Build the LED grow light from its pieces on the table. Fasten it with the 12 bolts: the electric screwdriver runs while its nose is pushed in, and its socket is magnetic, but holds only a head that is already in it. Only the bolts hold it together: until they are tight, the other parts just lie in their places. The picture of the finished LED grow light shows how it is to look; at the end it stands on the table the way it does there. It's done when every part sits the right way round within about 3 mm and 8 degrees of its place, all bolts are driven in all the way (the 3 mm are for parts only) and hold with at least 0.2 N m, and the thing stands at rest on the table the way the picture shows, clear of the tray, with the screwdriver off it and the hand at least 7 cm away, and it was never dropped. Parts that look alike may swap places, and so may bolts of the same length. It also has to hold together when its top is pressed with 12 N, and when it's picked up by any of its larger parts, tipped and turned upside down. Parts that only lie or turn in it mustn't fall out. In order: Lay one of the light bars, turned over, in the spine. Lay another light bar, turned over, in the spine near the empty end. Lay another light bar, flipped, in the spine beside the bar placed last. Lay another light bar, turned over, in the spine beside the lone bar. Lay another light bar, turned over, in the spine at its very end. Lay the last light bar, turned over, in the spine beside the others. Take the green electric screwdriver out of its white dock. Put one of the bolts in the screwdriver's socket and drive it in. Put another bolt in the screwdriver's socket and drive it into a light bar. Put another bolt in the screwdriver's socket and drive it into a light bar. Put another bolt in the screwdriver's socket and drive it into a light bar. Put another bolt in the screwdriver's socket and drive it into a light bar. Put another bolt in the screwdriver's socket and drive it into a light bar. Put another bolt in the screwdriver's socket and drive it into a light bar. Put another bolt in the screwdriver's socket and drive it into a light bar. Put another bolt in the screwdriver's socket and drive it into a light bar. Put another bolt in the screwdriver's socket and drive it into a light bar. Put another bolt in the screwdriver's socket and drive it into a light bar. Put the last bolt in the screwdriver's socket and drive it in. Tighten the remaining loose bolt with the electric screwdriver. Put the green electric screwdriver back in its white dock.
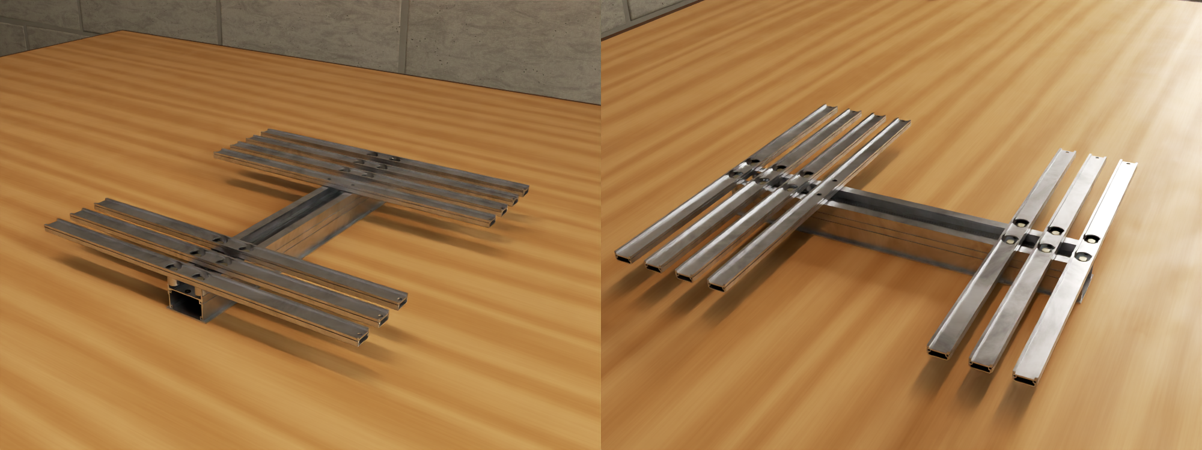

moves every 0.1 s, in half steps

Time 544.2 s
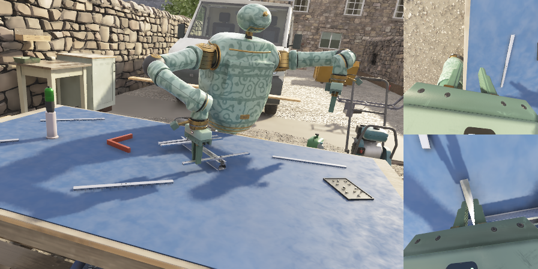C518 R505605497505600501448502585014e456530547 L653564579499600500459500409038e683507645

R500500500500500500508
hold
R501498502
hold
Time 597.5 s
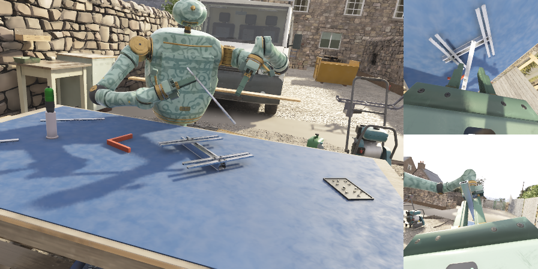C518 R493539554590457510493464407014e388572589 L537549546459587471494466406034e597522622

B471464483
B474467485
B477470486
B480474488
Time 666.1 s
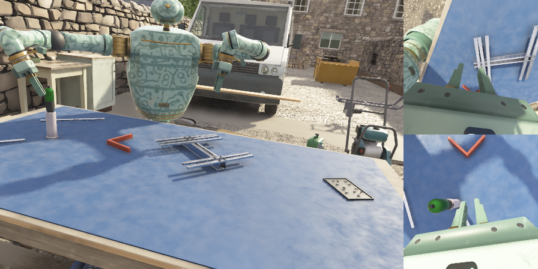C518 R352565528541591508535492407033e335516597 L521553577482598502512505401034e574509634

R401576483477490552500
R398578481477490552500
R402576480482490552500
R401574478482490552500
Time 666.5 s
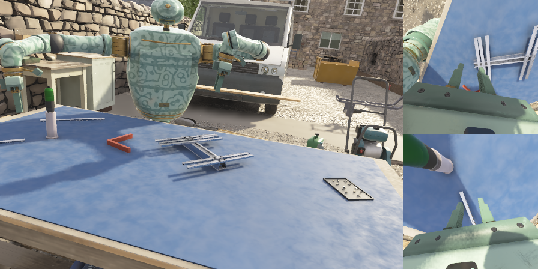C518 R331582524505600495546493411034e333520600 L521553577482598502512505401034e574509634

R406576479483492550500
R414576482486492546500
R437572486490494534500
R461562489493496520500
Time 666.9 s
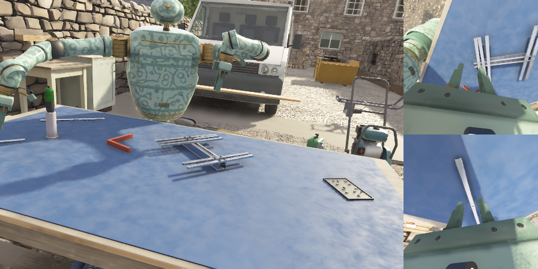C518 R314598520474595485552501414034e335526598 L521553577482598502512505401034e574509634

R478542493495498510500
R490522497
R498508501
hold
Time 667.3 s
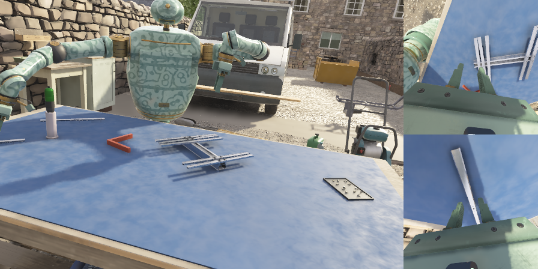C518 R311604519470594483552501415034e337529597 L521553577482598502512505401034e574509634

R500500500
hold
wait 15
R498502501
R498506501
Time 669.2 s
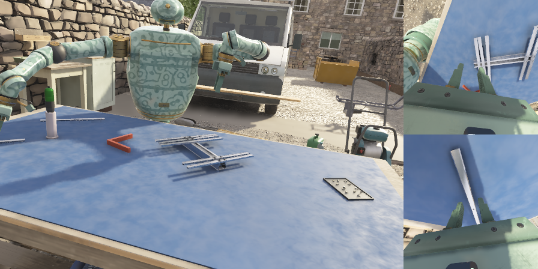C518 R311604519470594483552501415034e337530597 L521553577482598502512505401034e574509634

R498510501
R498514501
R498516501
R497516499
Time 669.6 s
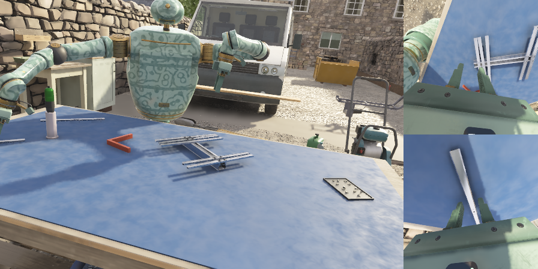C518 R310608519470594483553501415034e338531596 L521553577482598502512505401034e574509634

R496516500
R498514501
R500508500
hold
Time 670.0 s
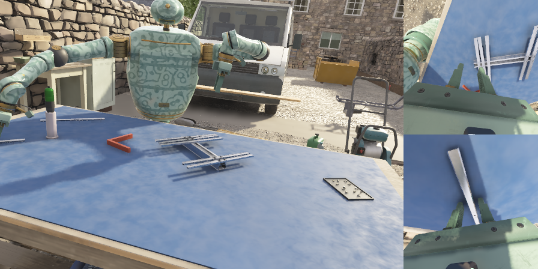C518 R310611519470594483553501415034e339533595 L521553577482598502512505401034e574509634

R498500501500500500466
hold
hold
hold
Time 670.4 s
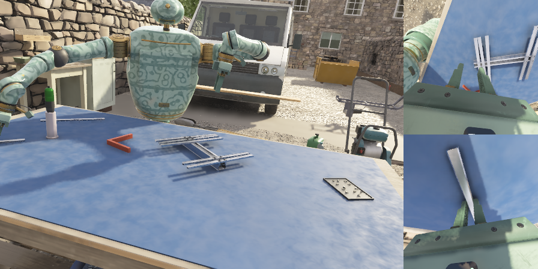C518 R310611518470594483553501415014e340533595 L521553577482598502512505401034e574509634

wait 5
R500492500
R500486500 L498500501
R500466500 L497498497
R500444500 L493498494499498503500
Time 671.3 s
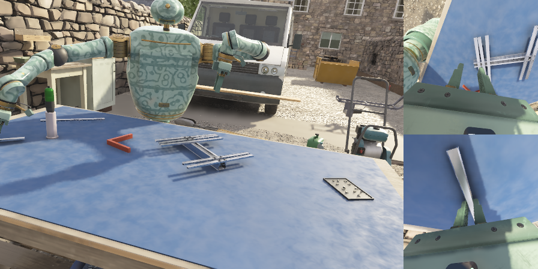C518 R310608518470594483552501415014e338531596 L521553577482598502513505401034e574509633

R500424500 L491498493498498505500
R501414502 L491498493498498505500
R501410502 L490498491498498505500
R503410503 L490498491498498505500
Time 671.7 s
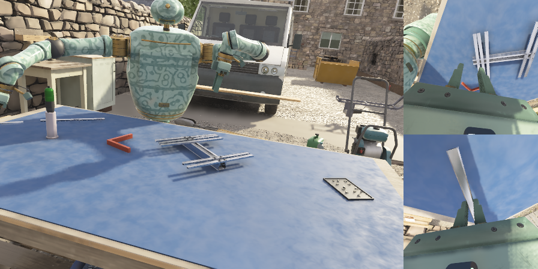C518 R310593518470594483553501415014e334523599 L519552575479598501514504401034e573510632

R519414505502502493500 L490498491498498505500
R540418508502502484500 L490496491
R569430512504502473500 L490498491500498504500
R593440518505504462500 L490498491498496505500
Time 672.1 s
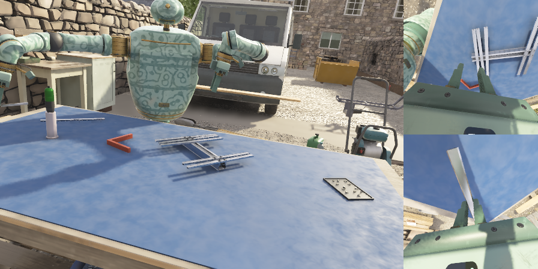C518 R318573520481597484551496414014e331517602 L517552573475597500515504401034e572510631

R607448521507504457500e495478508 L490498491498496505500
R612454523508504454500 L490498491498498505500
R614458522510506453500 L490498491
R616460524510506453500 L490498491497498503500
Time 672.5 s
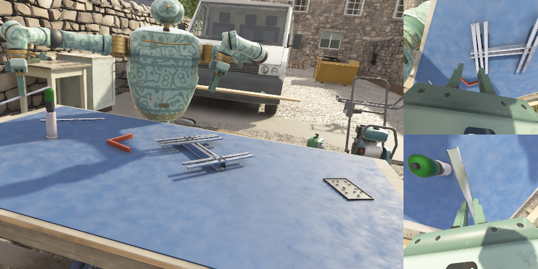C518 R338564524507599489546486412014e330514604 L515552571472596498517503401034e571512630

R619458525511504451500 L490496491498498505500
R617460525511504451500 L490498491498498505500
R619462525514504452500 L490498491500498504500
R617466525514504452500 L490498491500498504500
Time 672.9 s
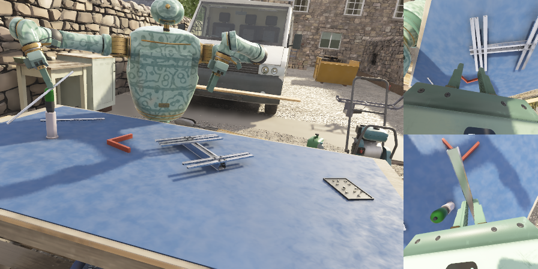C518 R365555530544590497536479409014e330515604 L512551568469595497518502402034e571513628

R619468525514504452500 L490498491498498505500
R622470526515504451500 L491498493498496505500
R622472526515502451500 L490498491498496505500
R622474526517502450500e507516491 L489498489498498505500
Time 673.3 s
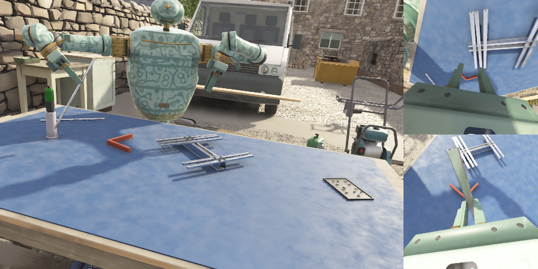C518 R387550534568573503527478406014e331518603 L511551567466594495520502402034e570514627

R622476526519502450500 L490498491500498504500
R619478525519500450500 L491496493500498504500
R617484525519500450500 L490498491498498505500
R614486524518500452500 L489498489498498505500
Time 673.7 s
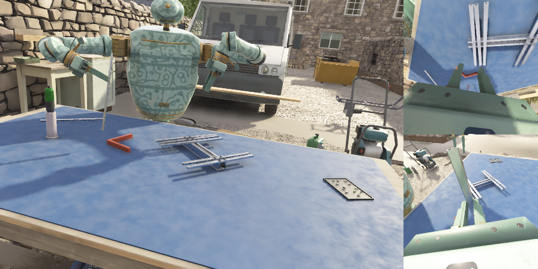C518 R413545540589544511521482404014e334524600 L509551564463593494522502402034e569515626

R613488525521498453500e529538474 L490496491498498505500
R613490525521496453500 L491496493498498505500
R614494524521496453500 L490498491500498504500
R612498523521496453500 L490500491500498504500
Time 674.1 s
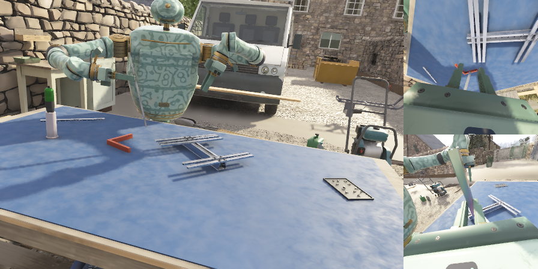C518 R440543546598506518519491402014e342533593 L506551562459591492523502403034e568516625

R607502523521496453500 L491498493500498504500
R604504524521494453500e578582474 L493496494499498503500
R594508521518494459500 L496496495499498503500
R582510518517494466500
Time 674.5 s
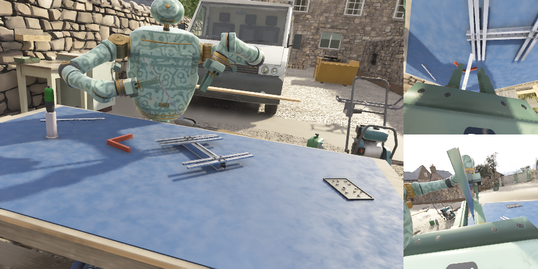C518 R460544550594475522522497402014e357550588 L505550560457590491524502403034e567516624

R556508513512496476500 L498498501
R529506508508498486500
R510502503
hold
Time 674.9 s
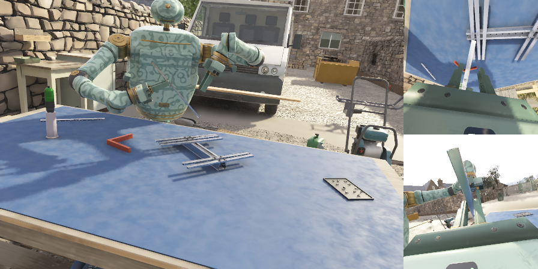C518 R470545552589459522525501403014e366557587 L504550560457590491525502403034e567517624

hold
R501500502
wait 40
L498498501498500501500
L493494498499500503500
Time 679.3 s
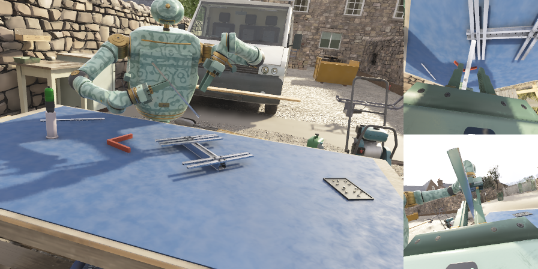C518 R470546552589459522524501403014e366557587 L504550560456590491525502403034e567517624

L477482496498500507500
L456468491498500511500
L434454485497500514500
L419442480496500519500
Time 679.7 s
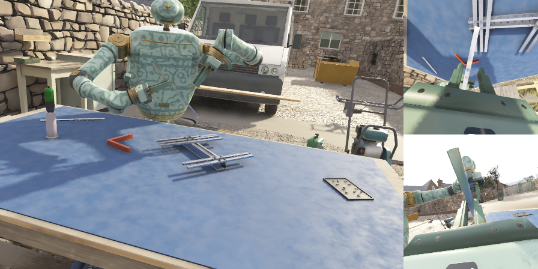C518 R470545552589459522524501403014e366557587 L498546558451587490524502403034e563516621

L410438479495500521500
L410438479494500524500
L410438479494500524500
L415442479495500521500
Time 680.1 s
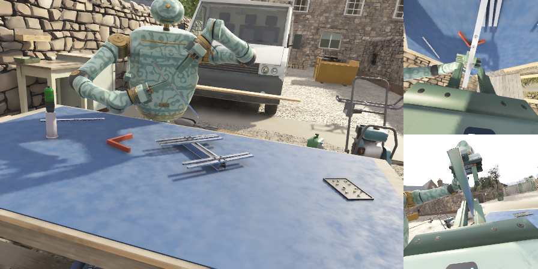C518 R470545552589459522524501403014e366557587 L477531553437577487524503403034e553515613

L422454481496500519500
L432472485497500514500
L449496490497500510500
L461514494
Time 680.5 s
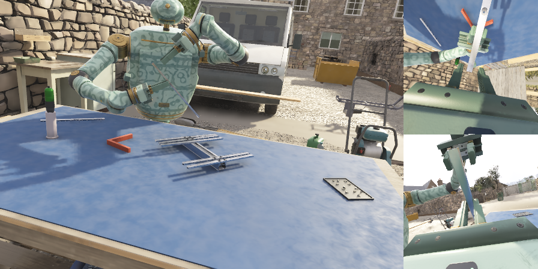C518 R470545552589459522524501403014e366557587 L463525549430570486523504403034e544515608

L470522494
L477522496
L484516498
L491508499
